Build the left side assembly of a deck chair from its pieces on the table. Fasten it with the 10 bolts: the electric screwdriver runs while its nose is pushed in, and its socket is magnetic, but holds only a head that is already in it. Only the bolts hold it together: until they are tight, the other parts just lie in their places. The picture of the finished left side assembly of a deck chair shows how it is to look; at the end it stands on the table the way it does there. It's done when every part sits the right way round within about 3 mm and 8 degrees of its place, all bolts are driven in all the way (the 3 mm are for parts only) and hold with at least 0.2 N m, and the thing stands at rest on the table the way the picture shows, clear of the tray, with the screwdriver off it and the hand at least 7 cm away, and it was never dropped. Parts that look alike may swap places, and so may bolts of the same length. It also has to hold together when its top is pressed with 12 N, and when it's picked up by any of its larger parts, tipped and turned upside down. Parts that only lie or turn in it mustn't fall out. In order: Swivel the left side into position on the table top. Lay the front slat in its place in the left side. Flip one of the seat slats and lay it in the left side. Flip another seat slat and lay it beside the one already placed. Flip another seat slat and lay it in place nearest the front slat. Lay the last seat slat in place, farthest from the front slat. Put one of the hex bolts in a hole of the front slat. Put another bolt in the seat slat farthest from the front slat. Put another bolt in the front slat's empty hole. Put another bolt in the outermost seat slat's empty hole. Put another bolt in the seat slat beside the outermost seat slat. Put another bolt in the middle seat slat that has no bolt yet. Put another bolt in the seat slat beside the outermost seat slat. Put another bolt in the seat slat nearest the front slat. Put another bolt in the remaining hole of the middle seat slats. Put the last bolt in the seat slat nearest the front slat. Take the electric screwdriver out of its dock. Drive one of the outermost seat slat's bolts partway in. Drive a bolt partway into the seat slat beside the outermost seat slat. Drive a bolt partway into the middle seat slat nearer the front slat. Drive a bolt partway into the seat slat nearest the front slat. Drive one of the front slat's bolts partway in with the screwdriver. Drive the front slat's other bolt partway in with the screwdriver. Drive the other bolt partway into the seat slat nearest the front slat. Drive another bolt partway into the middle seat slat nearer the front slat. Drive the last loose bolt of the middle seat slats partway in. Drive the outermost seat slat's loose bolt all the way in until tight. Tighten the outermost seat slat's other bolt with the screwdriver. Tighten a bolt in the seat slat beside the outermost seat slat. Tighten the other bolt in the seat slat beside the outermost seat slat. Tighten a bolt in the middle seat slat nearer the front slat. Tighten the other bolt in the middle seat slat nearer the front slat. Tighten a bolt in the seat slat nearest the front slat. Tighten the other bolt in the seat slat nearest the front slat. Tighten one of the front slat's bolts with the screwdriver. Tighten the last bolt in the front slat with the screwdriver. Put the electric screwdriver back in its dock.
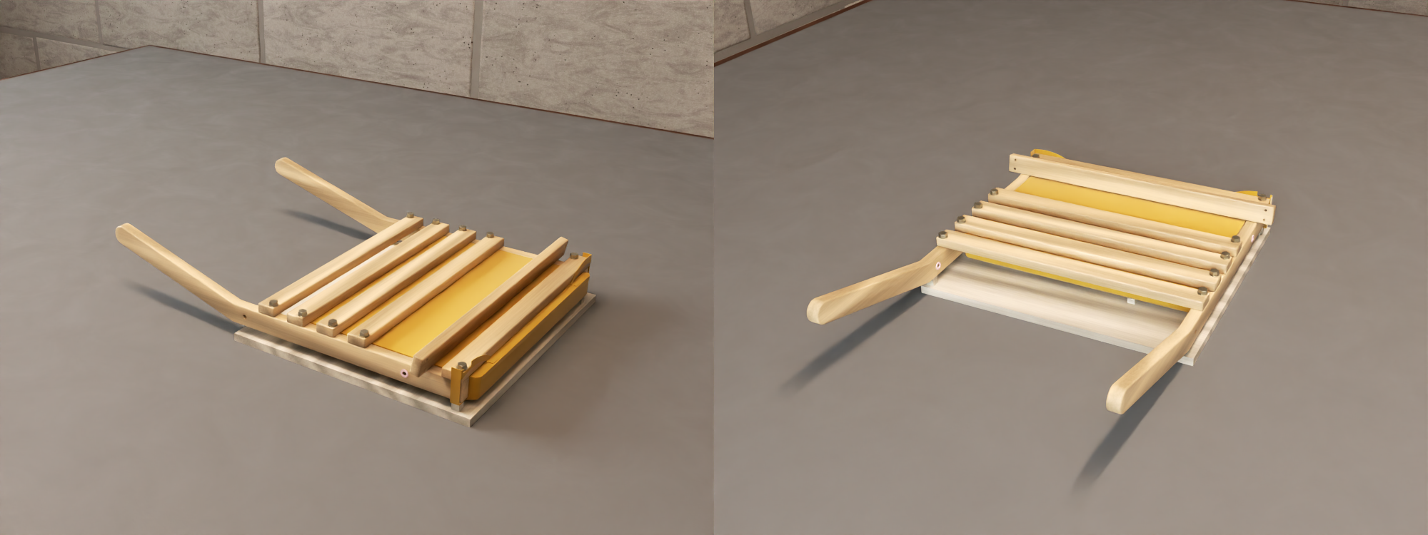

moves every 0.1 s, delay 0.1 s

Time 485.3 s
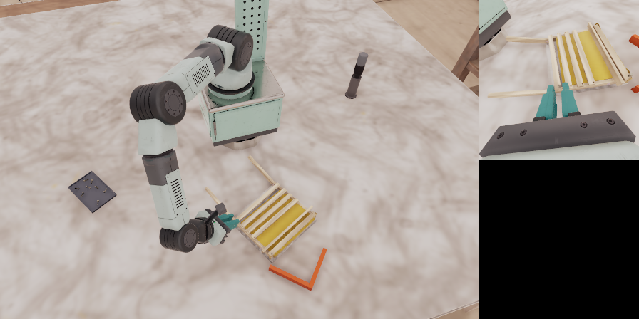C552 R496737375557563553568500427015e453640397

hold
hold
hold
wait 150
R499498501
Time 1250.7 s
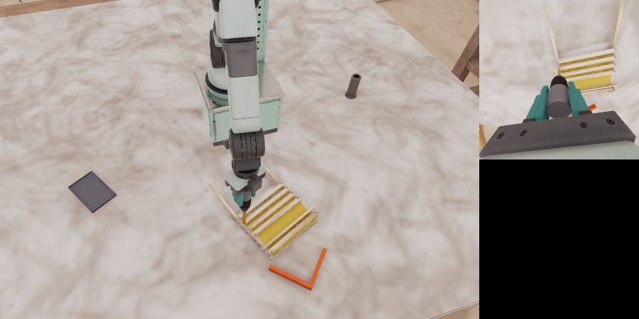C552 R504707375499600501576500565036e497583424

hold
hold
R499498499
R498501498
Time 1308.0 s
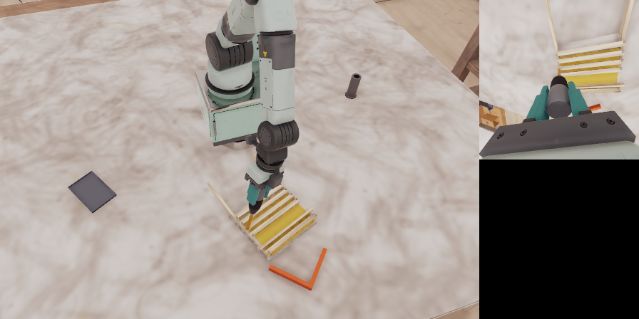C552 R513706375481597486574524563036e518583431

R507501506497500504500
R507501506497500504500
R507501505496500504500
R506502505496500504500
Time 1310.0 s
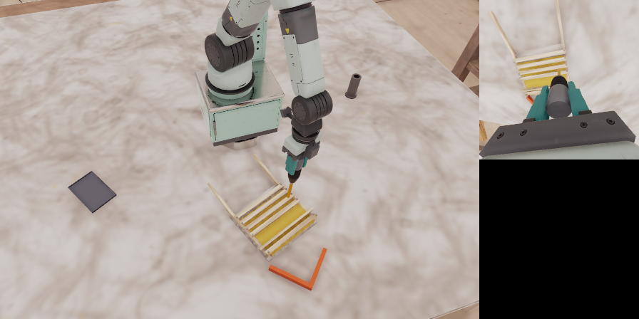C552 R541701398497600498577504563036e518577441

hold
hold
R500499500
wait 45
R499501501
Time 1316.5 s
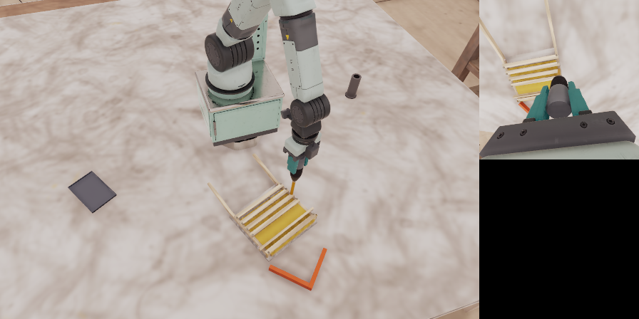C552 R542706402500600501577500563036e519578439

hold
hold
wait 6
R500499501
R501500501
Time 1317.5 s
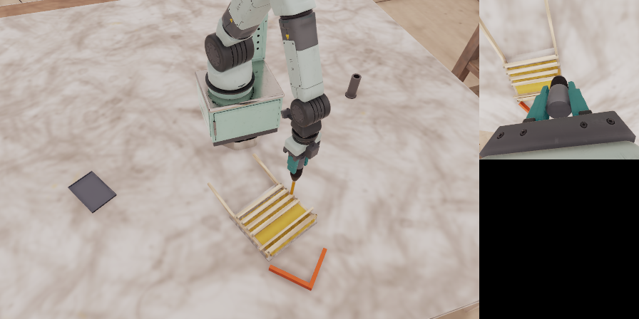C552 R542706402499600501577500563036e519578439

R502504501
R502506502
R501501501
R499496499
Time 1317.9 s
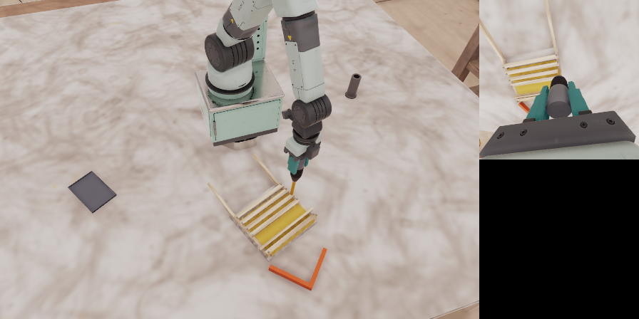C552 R543707403499600500577501563036e520579439

R499497499
hold
R501502501
R503505502
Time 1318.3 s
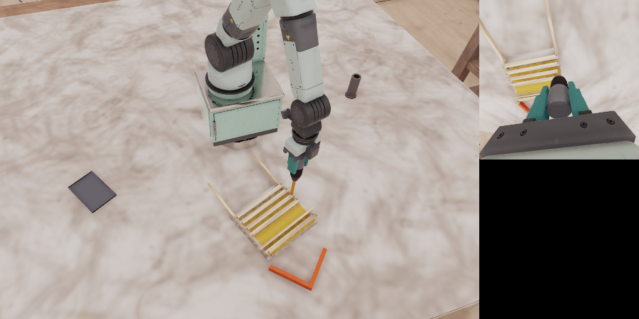C552 R542706402499600501577500563036e519579439

R502501501
R500496500
R499497500
hold
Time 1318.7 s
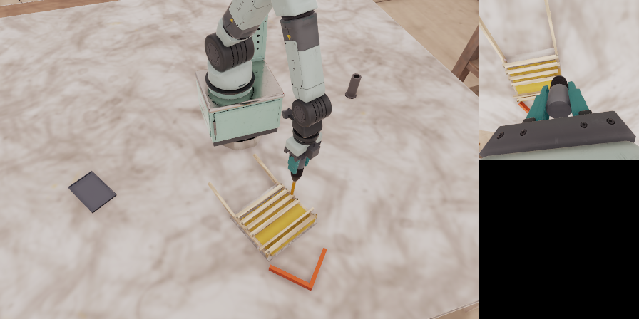C552 R543706402499600501577500563036e520579439

R501502501
R503505502
R501502501
R499497500
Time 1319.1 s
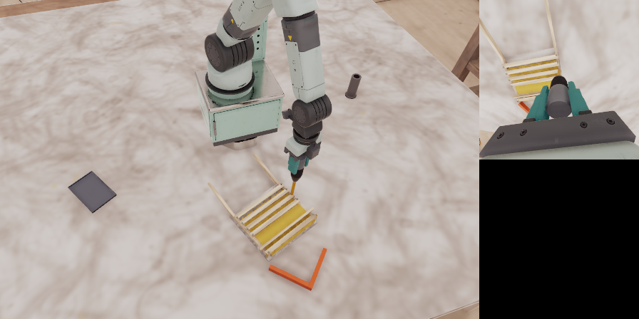C552 R543707403498600500577501563036e521579439

R499497500
hold
R501502501
R502505502
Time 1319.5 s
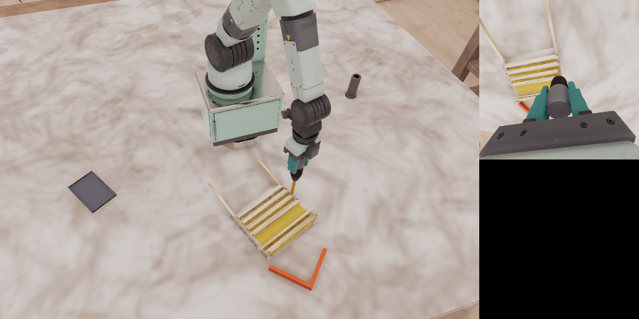C552 R543707402499600501577500563036e520579439

R501502501
R499496499
R499496499
hold
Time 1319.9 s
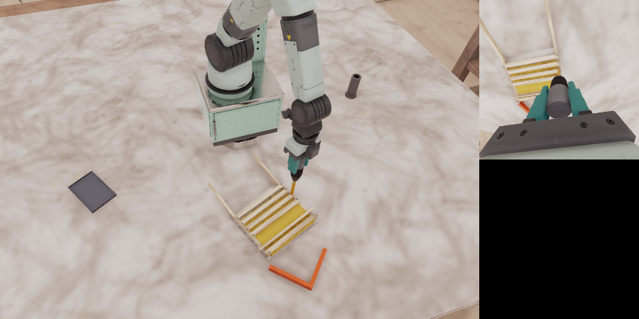C552 R543706402499600501577500563036e520579439

R501502501
R502505502
R501502501
R498497499
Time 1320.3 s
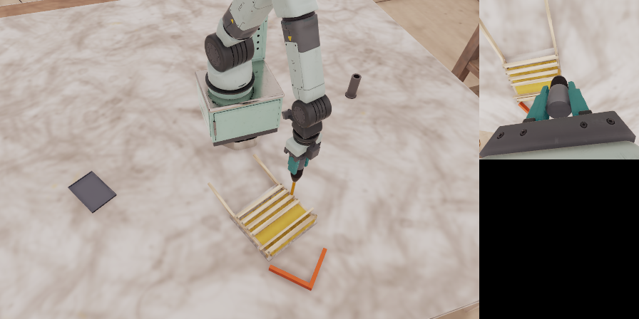C552 R543707402498600500577501563036e520579439

R498496498
hold
R500498500500500500500
hold
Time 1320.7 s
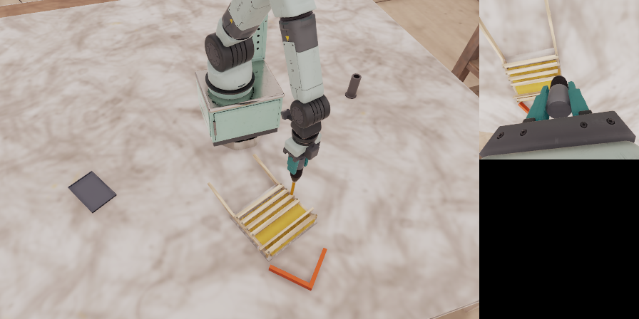C552 R542706402500600501577499563036e519579438

hold
hold
hold
hold
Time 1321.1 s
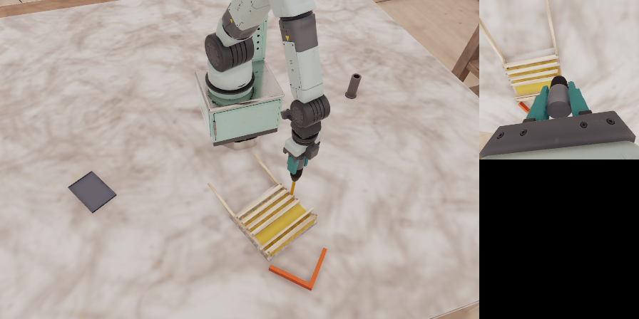C552 R542706402500600501577499564036e519579438

hold
hold
R502501501
R504504502
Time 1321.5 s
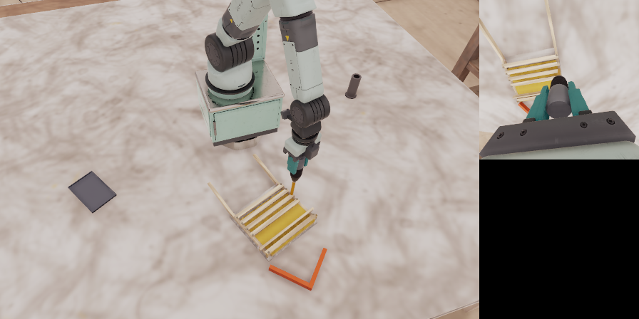C552 R542706402500600501577500563036e519579438

R503504501
R500499500
R498496499
hold
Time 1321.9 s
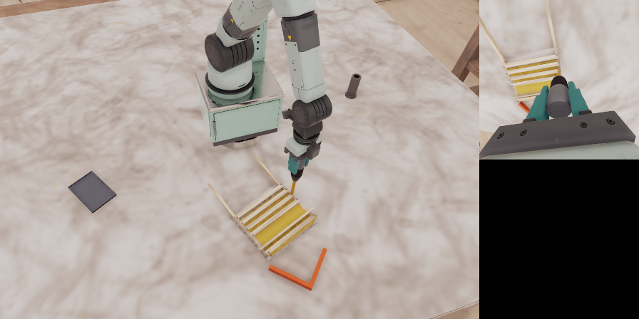C552 R543706402499600501577500564036e520579439

hold
hold
hold
hold
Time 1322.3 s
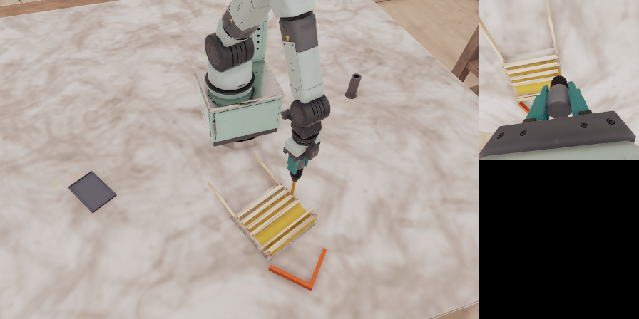C552 R543706402500600501577499563036e519579438

hold
hold
hold
R501498500
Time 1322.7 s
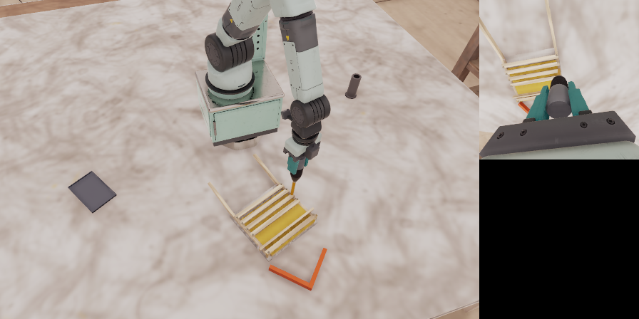C552 R543706402500600501577499564036e519579438

R502499501
R503503502
R503506502
R500502501
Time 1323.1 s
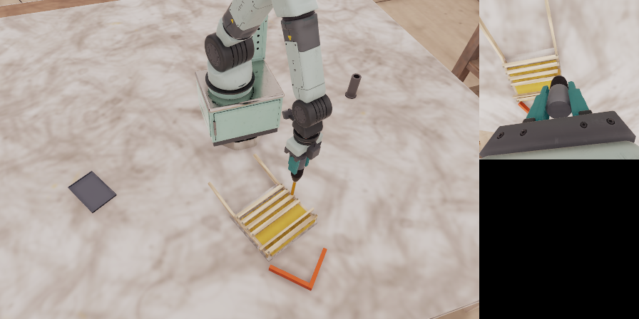C552 R543707402498600500577501563036e521579439

R498496500
R498497500
hold
R500498500
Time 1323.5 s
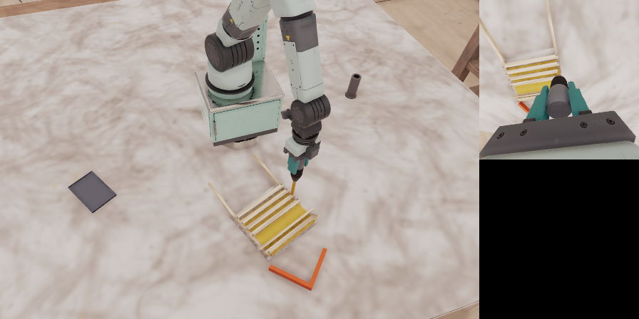C552 R543706402500600501577500563036e519579439

hold
hold
hold
hold
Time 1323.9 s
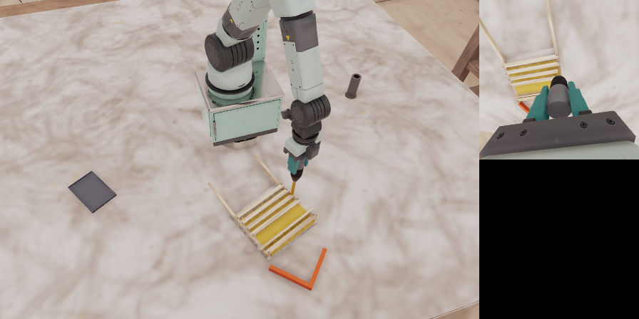C552 R543706402500600501577500563036e519579439

hold
hold
R501499501
R502502502
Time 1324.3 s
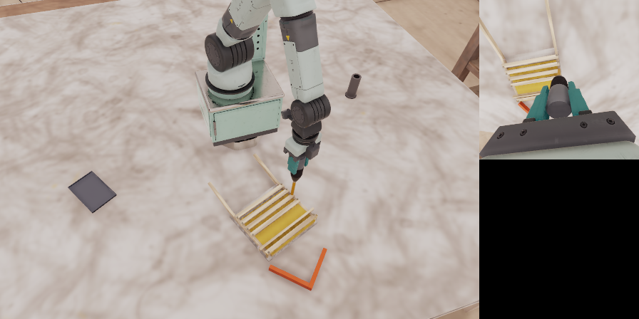C552 R543706402500600501577500563036e519579439

R503506502
R501504501
R499498499
R498497499
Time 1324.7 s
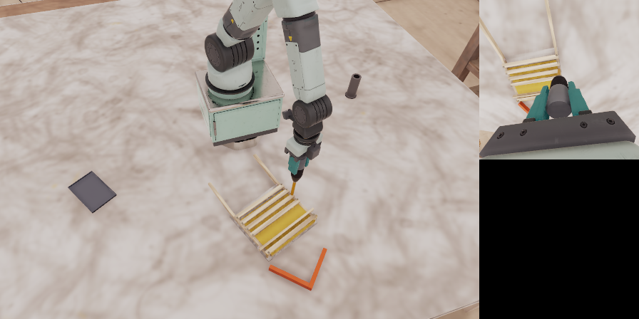C552 R543706402499600501577500564036e520579439

hold
hold
R500499500
hold
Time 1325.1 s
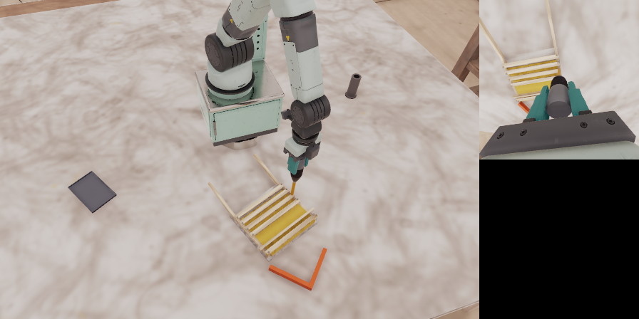C552 R543706402500600501577500564036e519579438

hold
hold
hold
hold
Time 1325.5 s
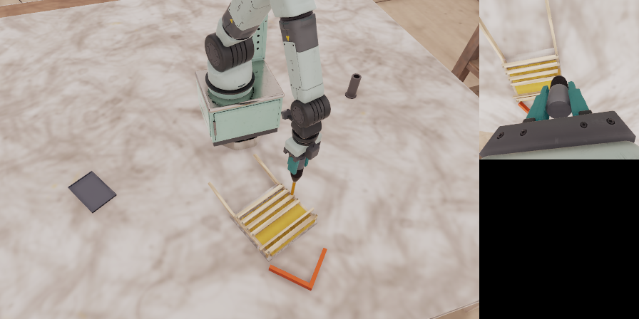C552 R543706402500600501577500563036e519579438

R501499501
R502500501
R502504502
R502506502
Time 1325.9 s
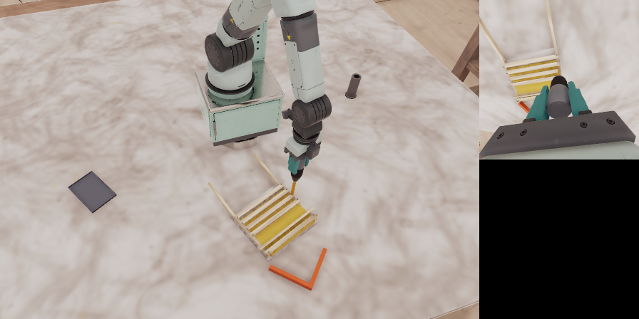C552 R543706402499600501577500563036e520579439

R500501500
R498497499
hold
R499499500
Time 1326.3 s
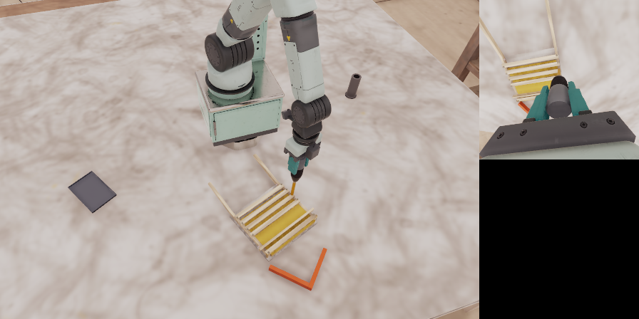C552 R543707402500600501577500564036e520579438

hold
hold
hold
hold
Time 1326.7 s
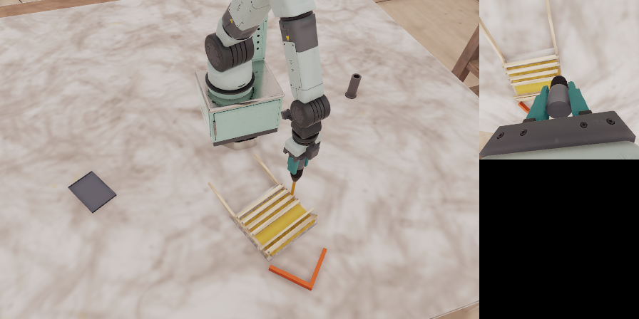C552 R543706402500600501577500564036e519579438

hold
hold
R501499500
R502499501
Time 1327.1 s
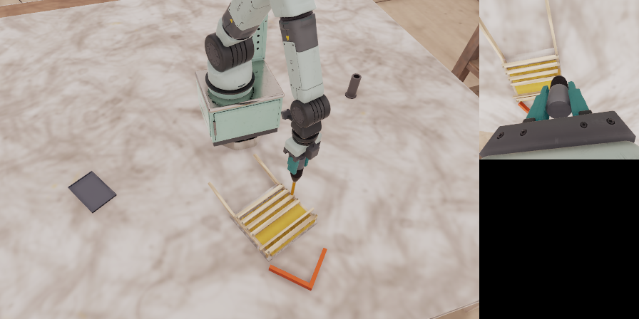C552 R543706402500600501577500563036e519579438

R503502502
R503506502
R502504501
R499498500
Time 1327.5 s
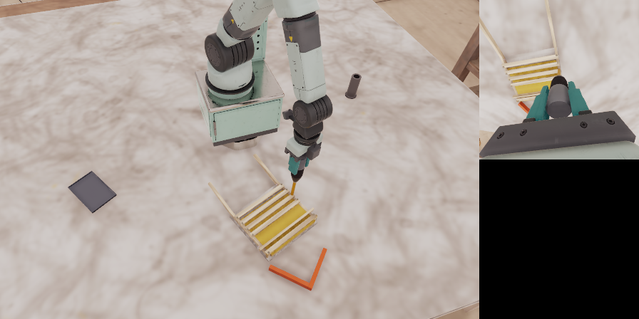C552 R543707402498600500577501563036e521579439

R498497499
hold
R500499500
hold
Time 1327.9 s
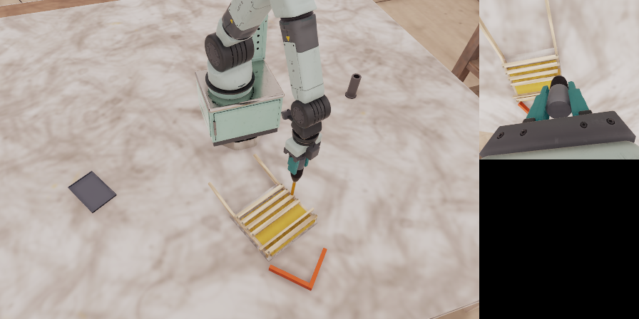C552 R543706402500600501577500563036e519579438

R500499500
hold
hold
hold
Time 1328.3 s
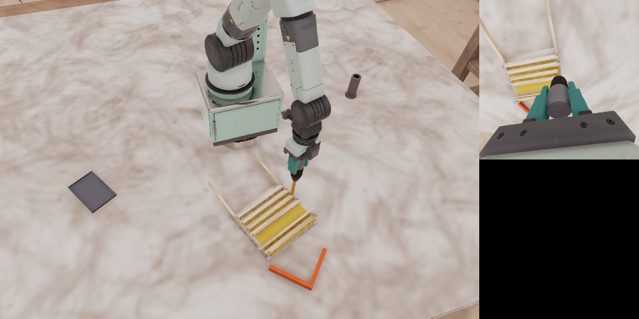C552 R543706402500600501577500563036e519579438

hold
R501499501
R502501502
R503505503
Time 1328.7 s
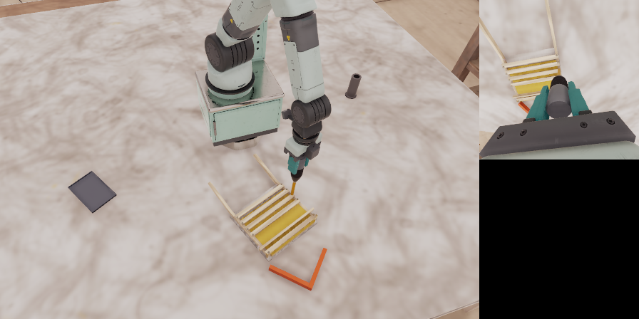C552 R543706402499600501577500563036e520579439

hold
R500499500
R498496499
R499498499
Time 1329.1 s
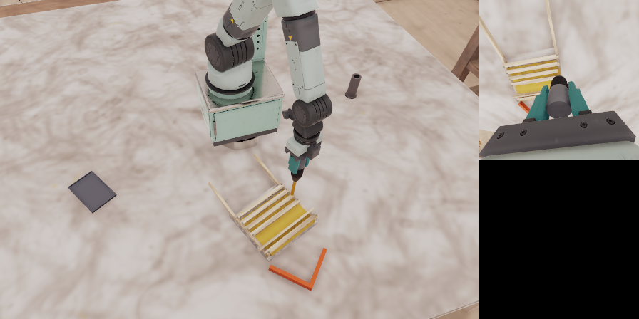C552 R543707402499600501577500564036e520579439

hold
hold
hold
hold
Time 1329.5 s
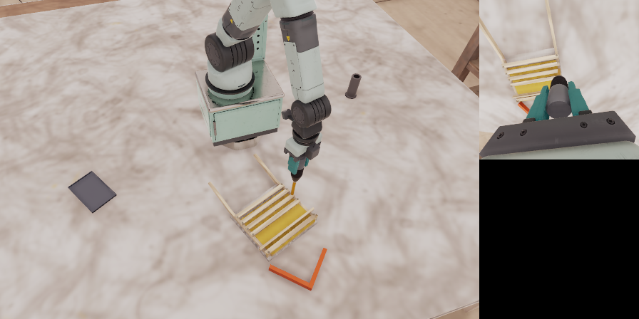C552 R543706402500600501577500563036e519579438

hold
hold
hold
R501499501
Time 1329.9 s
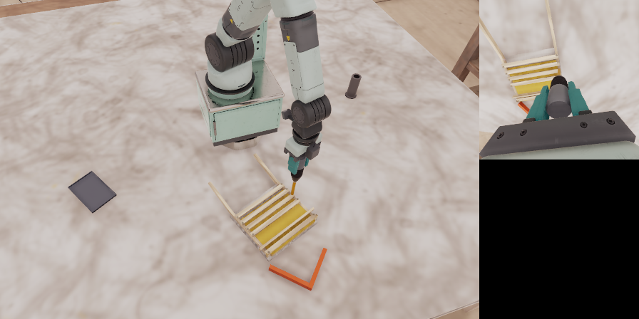C552 R543706402500600501577500563036e519579438

R502500501
R502504502
R502506502
R500502500
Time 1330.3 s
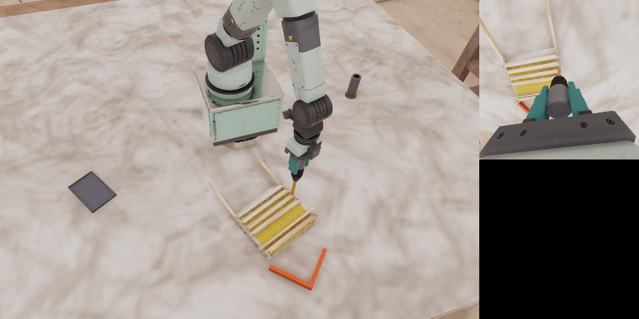C552 R543707402498600500577501563036e521579439

R499497498
R499497498
hold
hold
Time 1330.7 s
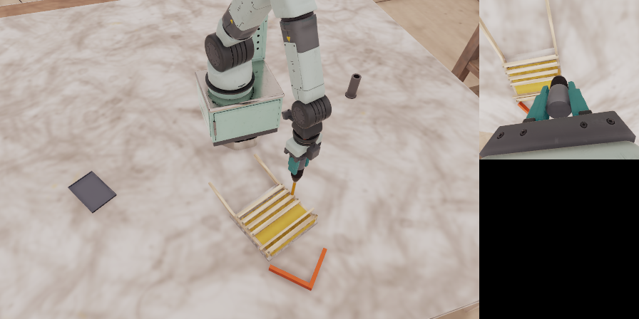C552 R543707402500600502577499564036e519579438

hold
hold
R500499500
hold
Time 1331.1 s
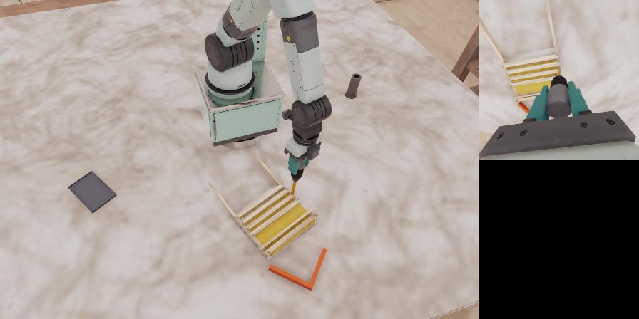C552 R543706402500600501577499564036e519579438

hold
hold
R501499500
R502501501
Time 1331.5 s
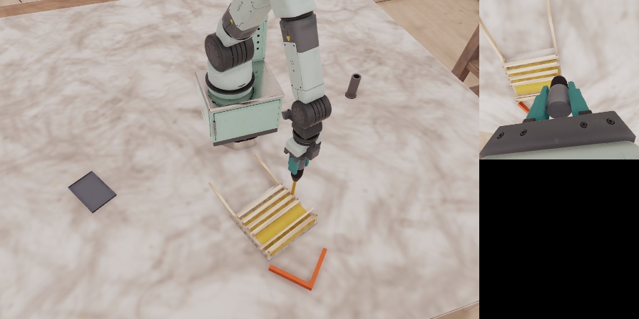C552 R543706402500600501577499563036e519579438

R503505502
R502504502
R499498500
R498496499
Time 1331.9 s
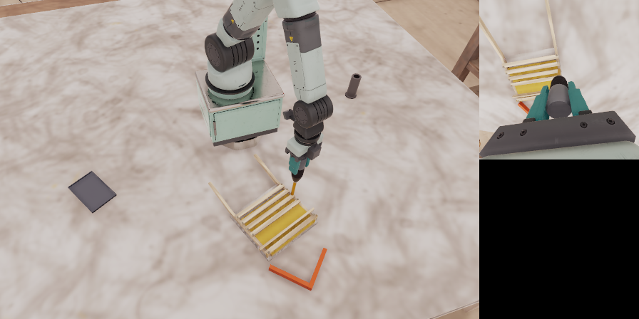C552 R543707402498600501577501564036e521579439

hold
hold
R500498500
hold
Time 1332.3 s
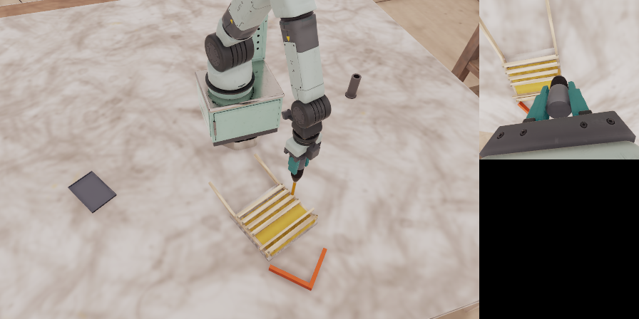C552 R543706402500600501577499563036e519579438

hold
hold
hold
hold
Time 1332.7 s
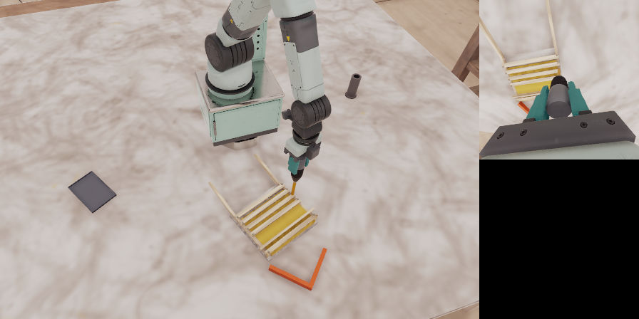C552 R543706402500600501577499563036e519579438

hold
R502499501
R503503502
R503505502
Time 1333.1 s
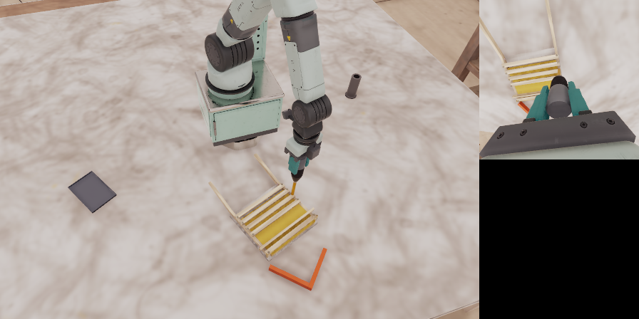C552 R543706402499600501577500563036e520579438

R500501500
R498496499
hold
R499498500
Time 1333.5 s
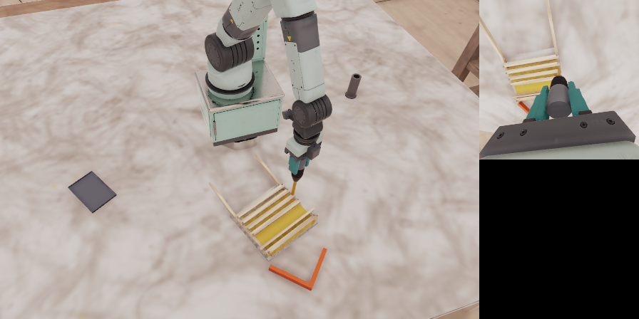C552 R543706402500600501577500564036e520579438

hold
hold
hold
R500498500
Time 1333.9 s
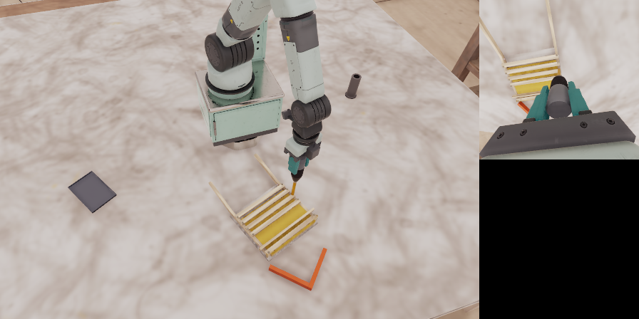C552 R543706402500600501577499563036e519579438

hold
hold
R501499500
R502500501
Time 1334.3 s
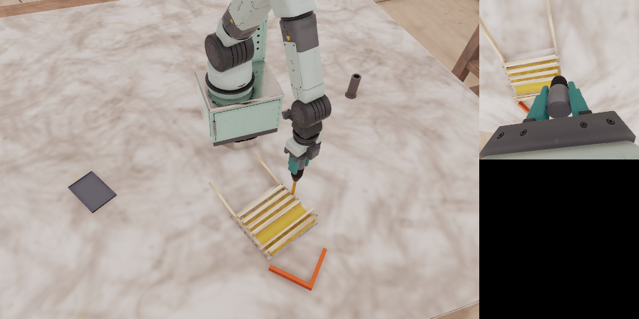C552 R543706402500600501577500563036e520579438

R502503502
R502506502
R501503500
R499497499
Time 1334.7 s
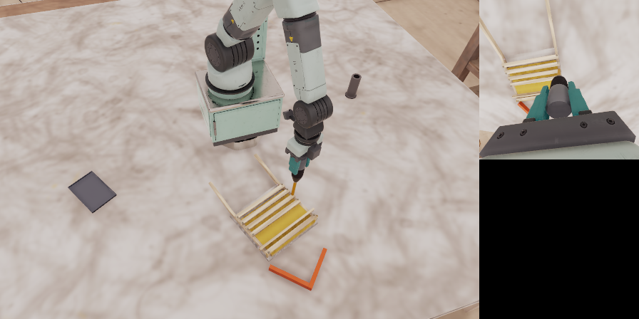C552 R544707402498600500577501563036e521579438

R498497499
hold
hold
hold
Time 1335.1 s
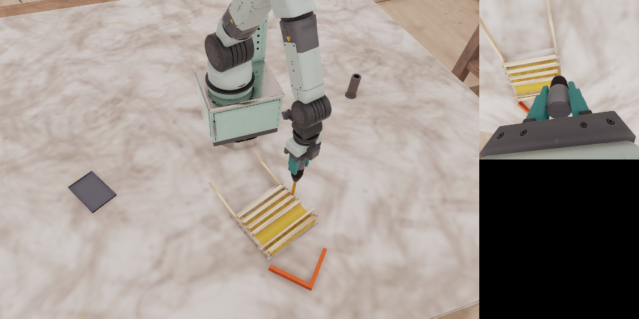C552 R543707402500600501577499563036e519579438

hold
hold
hold
hold
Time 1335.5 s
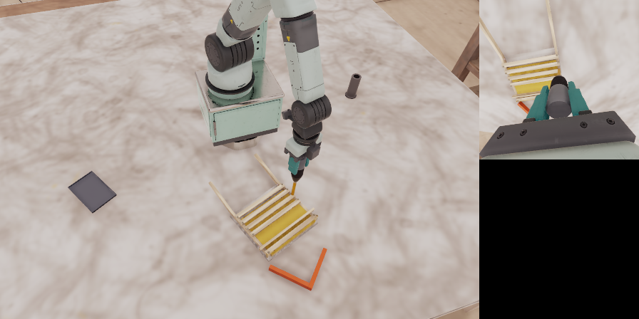C552 R543706402500600501577499563036e519579438

hold
R501499501
R502501501
R503505502
